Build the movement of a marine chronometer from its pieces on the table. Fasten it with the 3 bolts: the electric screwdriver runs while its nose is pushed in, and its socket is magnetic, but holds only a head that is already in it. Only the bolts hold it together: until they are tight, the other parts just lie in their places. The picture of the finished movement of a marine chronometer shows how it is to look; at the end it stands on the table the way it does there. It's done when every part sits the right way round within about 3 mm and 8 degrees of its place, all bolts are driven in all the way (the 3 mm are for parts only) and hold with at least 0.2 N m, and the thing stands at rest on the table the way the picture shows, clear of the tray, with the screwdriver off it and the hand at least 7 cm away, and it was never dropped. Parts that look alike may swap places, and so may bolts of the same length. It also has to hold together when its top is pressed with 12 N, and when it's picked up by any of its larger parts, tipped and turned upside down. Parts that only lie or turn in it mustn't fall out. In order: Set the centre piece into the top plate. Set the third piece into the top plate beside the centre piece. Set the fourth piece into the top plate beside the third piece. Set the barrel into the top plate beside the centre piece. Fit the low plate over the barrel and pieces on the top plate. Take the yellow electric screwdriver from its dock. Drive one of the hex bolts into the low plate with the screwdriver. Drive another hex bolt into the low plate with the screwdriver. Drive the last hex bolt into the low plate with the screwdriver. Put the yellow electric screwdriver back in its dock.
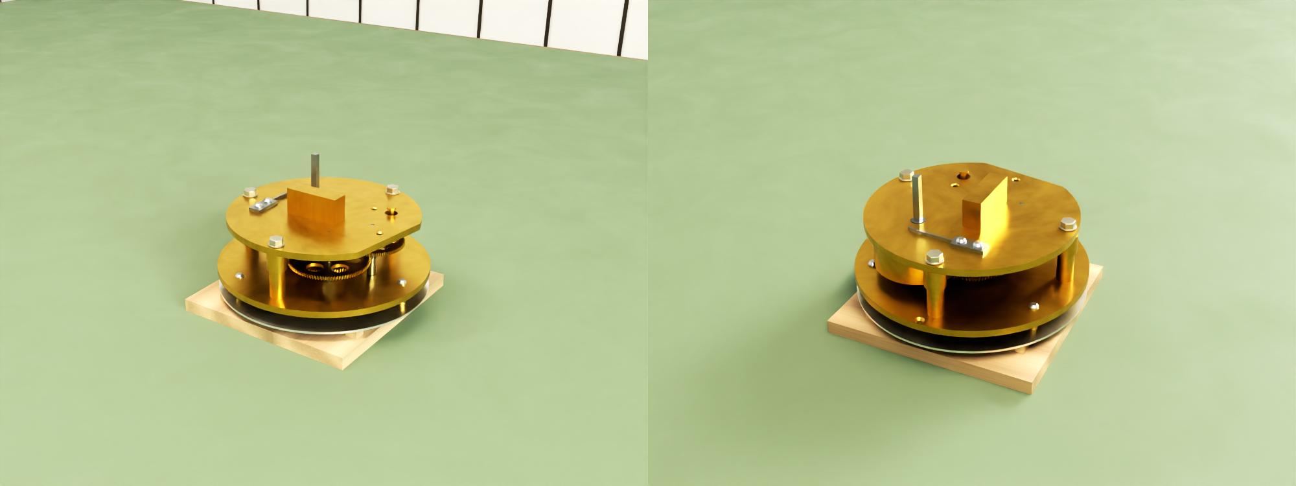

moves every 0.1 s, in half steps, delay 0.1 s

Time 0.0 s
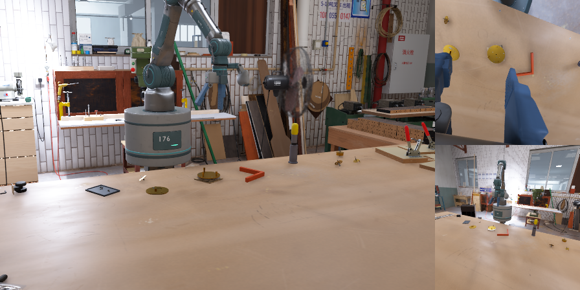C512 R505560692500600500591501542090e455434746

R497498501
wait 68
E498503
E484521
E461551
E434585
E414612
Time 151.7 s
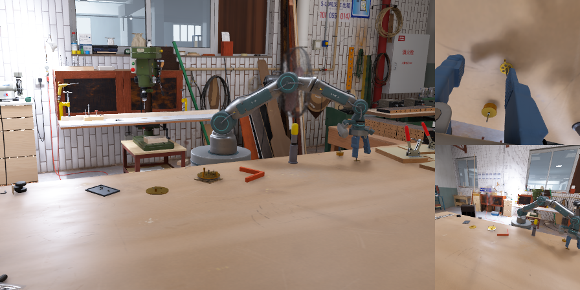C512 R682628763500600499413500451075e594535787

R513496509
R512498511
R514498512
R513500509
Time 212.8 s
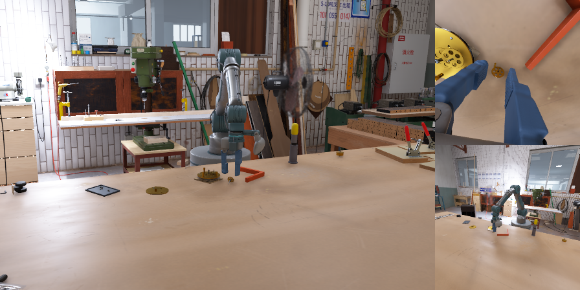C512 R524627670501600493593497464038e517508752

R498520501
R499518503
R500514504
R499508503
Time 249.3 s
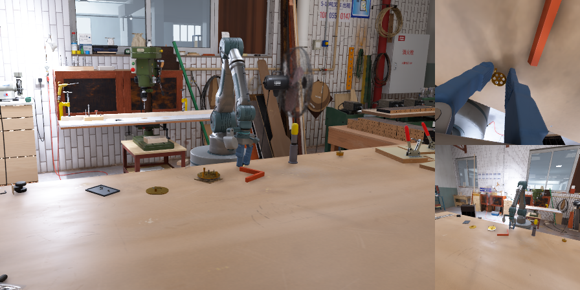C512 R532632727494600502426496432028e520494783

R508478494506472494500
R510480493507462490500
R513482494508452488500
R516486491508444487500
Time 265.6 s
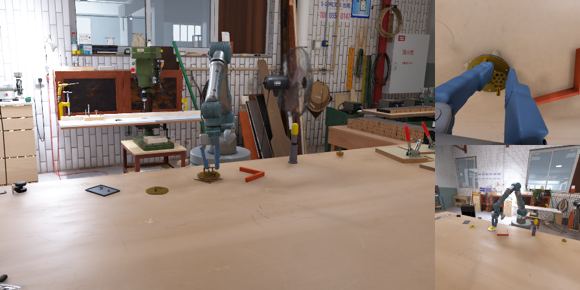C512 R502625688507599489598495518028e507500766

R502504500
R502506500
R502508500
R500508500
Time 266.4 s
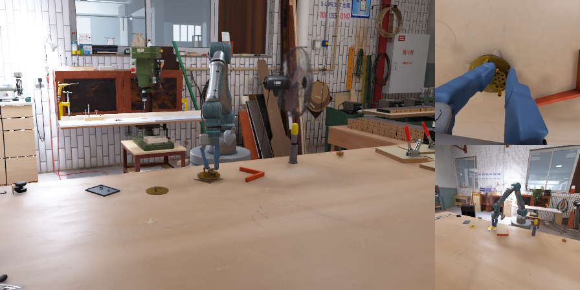C512 R502626687505599488598497518025e507500766

hold
R502498502498500498504
hold
hold
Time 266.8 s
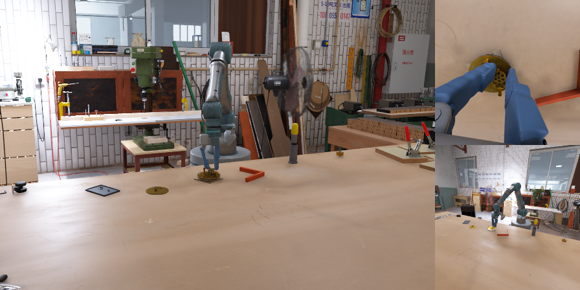C512 R502626687505599488598497518026e507500766

R502500502500500498497
hold
R502498502500500500500
hold
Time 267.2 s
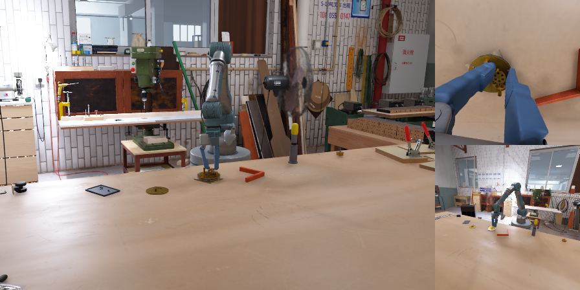C512 R502626687506599488598497518025e507500766

hold
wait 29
R500498502500500500508
hold
hold
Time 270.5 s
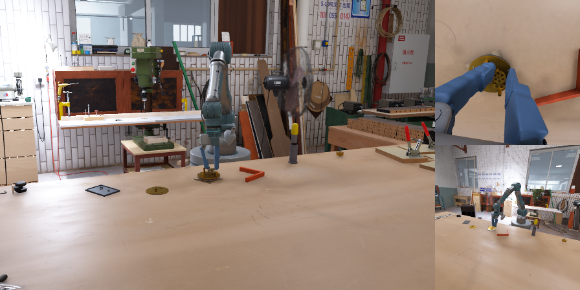C512 R502626687505599488598497518025e507500766

R500500500
hold
hold
hold
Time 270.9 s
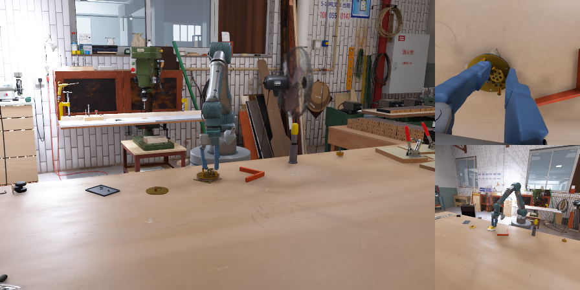C512 R502626687505599489598497517033e507500766

R502496502
R502494502
R504486503
R504478503
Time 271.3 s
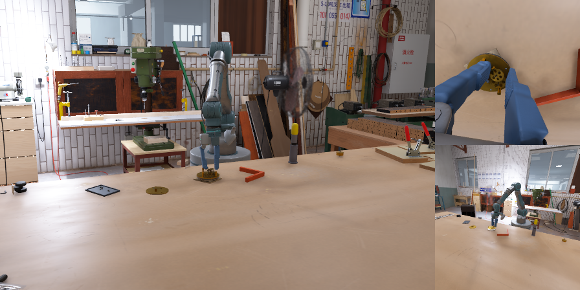C512 R502625687505599489598497518033e507500766

R502472502
R501470504
R501474504
R501482504
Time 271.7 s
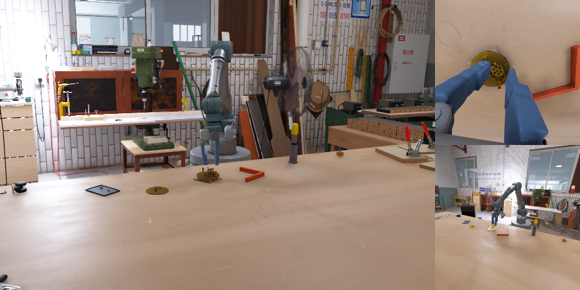C512 R502620688505599488598497518033e507498769

R499490504
hold
hold
hold
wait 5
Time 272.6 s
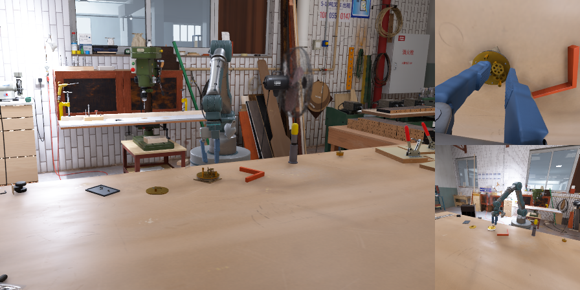C512 R502618688505599489598497518033e507498771

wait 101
R502498502504502499500
R502502500511508498500
R500504498517512497500
R500506500519514497500
R500506500521514495500
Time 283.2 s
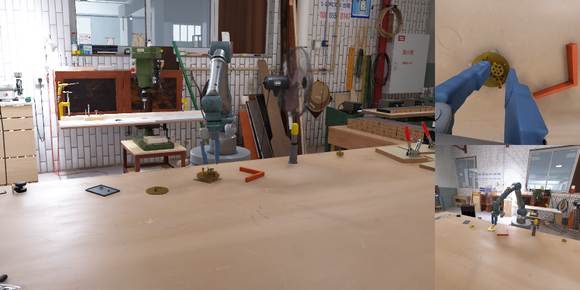C512 R502619688506600495599494512033e507499767

R502506502519514497500
R502508500514512498500
R502510502510508499500
R500512502
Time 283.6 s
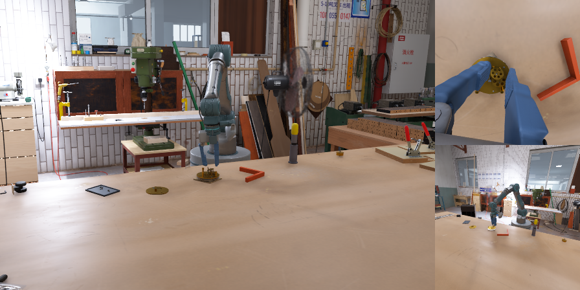C512 R502621687509599508600491501033e506503760

R500510502
R502506502
R502504502
hold
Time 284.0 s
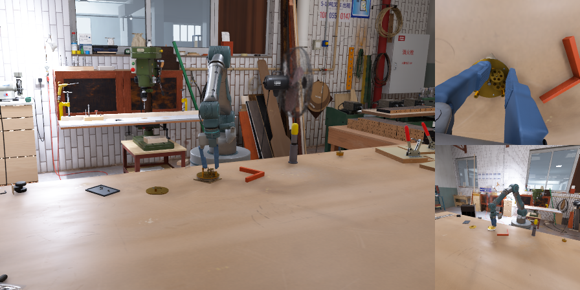C512 R502624687509599510600491500033e506504757

hold
hold
hold
hold
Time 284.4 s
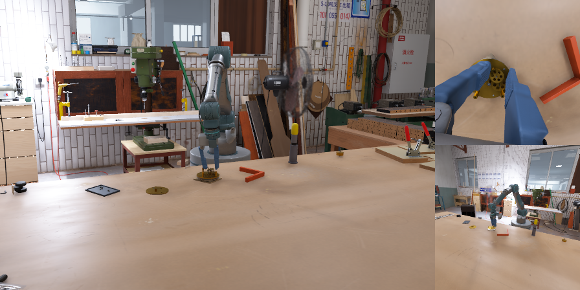C512 R502624687509599510600491500033e506505757

hold
hold
hold
hold
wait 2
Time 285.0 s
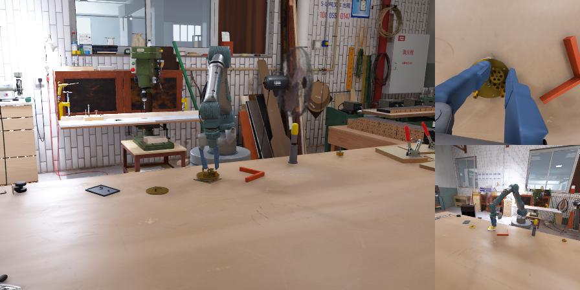C512 R502624687509599510600491500033e506505757

hold
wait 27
R500498502500500498500
hold
R500500502
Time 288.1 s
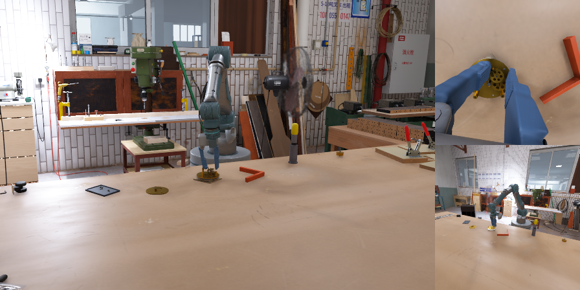C512 R502624687510599510600490500033e505505757

R500502502
R500504502
R502504502
R502502502
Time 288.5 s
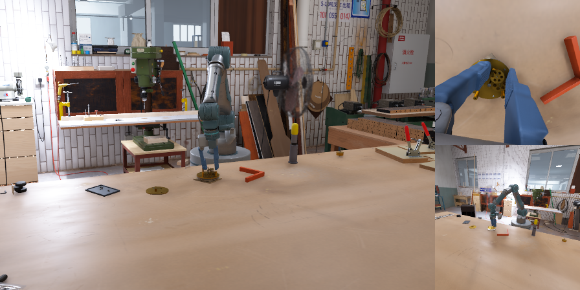C512 R502625687510599510599490500033e505505756

R502504502502500500500
hold
R502504502
R502504502
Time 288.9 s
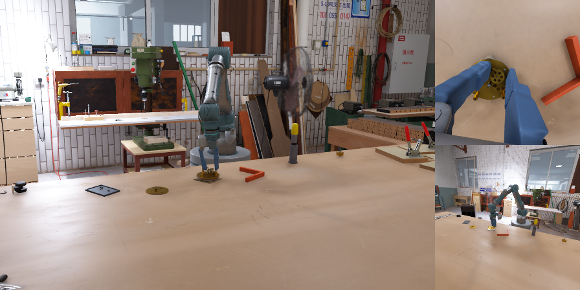C512 R502625687509599511600491499033e505505756

hold
hold
hold
hold
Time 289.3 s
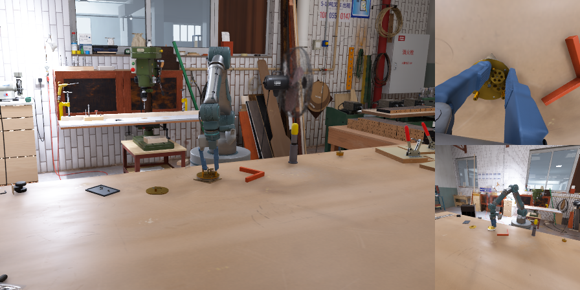C512 R502625687509599511600491499033e505506756

hold
hold
hold
hold
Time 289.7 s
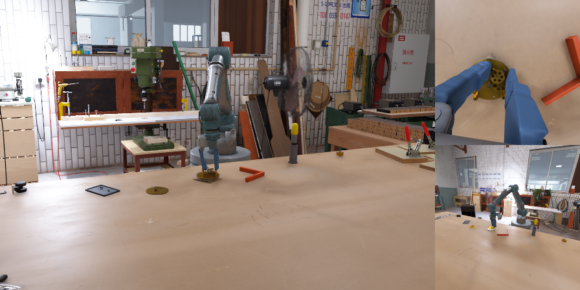C512 R502626687509599511600491499033e505506756

hold
hold
hold
hold
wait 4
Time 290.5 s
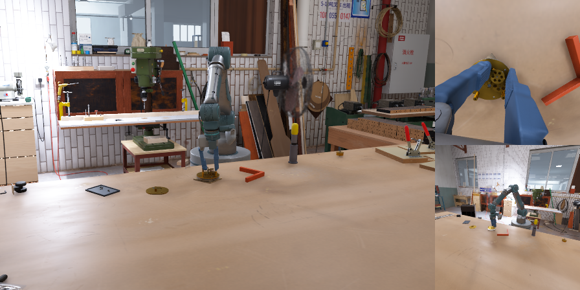C512 R502626687509599511600491499033e505506756

hold
hold
hold
hold
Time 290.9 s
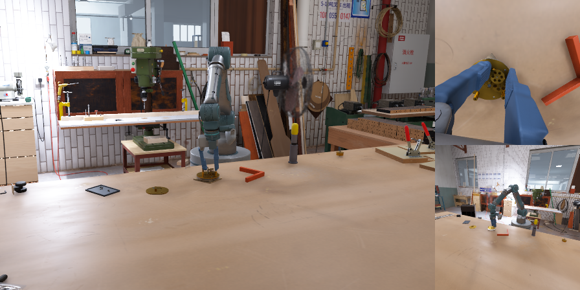C512 R502626687509599511600491499033e505506756

hold
hold
hold
hold
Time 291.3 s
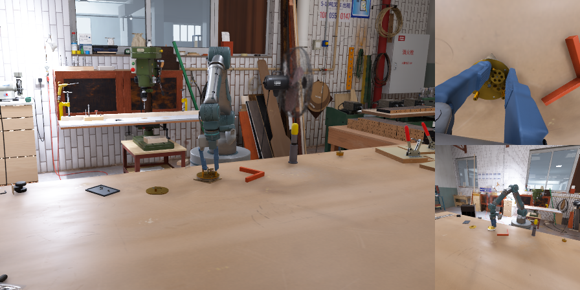C512 R502626687509599511600491499033e505506756

hold
hold
hold
hold
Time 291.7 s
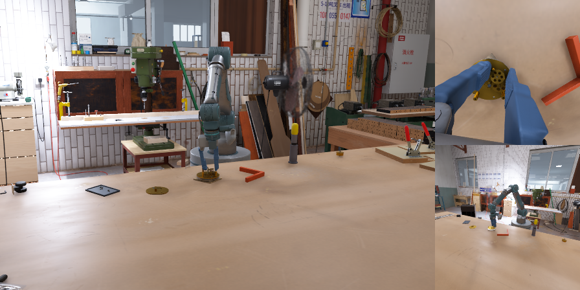C512 R502626687509599511600491499033e505506756

hold
hold
hold
hold
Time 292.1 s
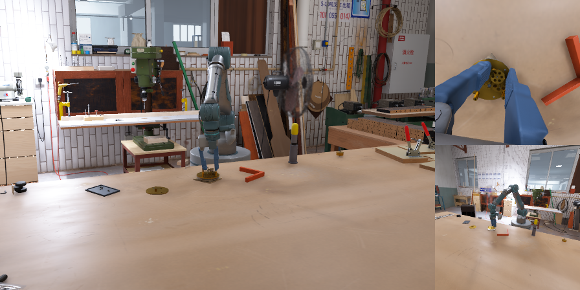C512 R502626687509599511600491499033e505506756

hold
hold
hold
hold
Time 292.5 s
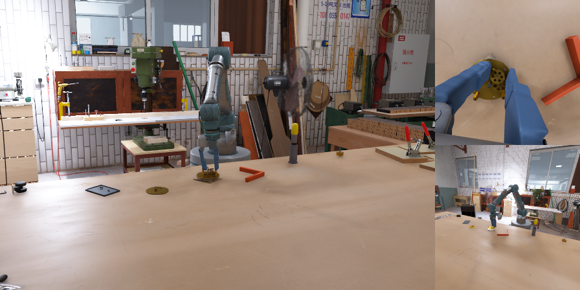C512 R502626687509599511600491499033e505506756

hold
hold
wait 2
R502500502
R502498502
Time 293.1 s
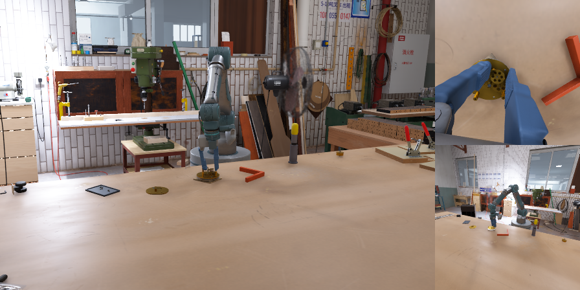C512 R502626687509599511600491499033e505506756

R502496502
hold
hold
hold
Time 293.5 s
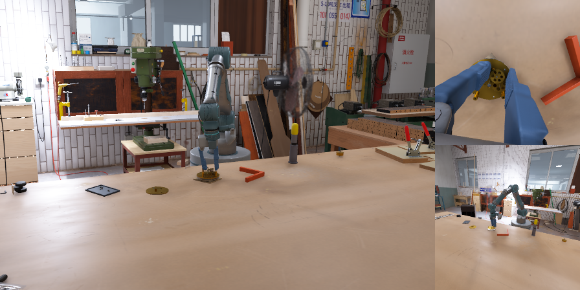C512 R502625687510599511600491499033e505505756

hold
hold
hold
hold
hold
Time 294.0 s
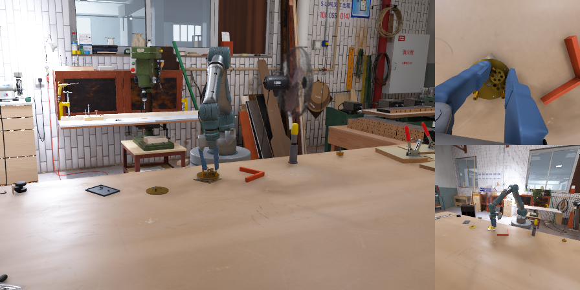C512 R502625687510599511600490500033e505505756

hold
hold
hold
hold
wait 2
